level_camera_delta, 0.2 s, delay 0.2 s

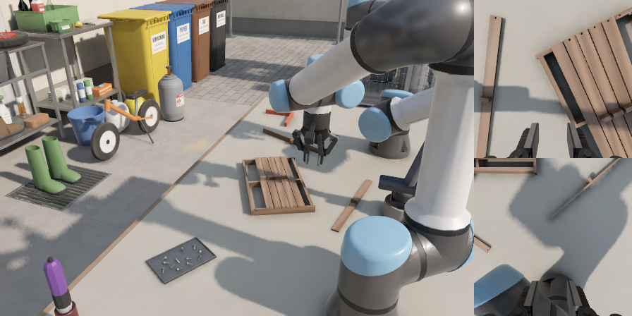R 382 431 1331, 1 100 0, -8 1 100, 30. L 218 556 1049, 0 100 0, -93 0 37, 30. Camera 1454, -1 47 88, 100 2 0

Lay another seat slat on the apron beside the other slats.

R500500500 L522495491500533500500
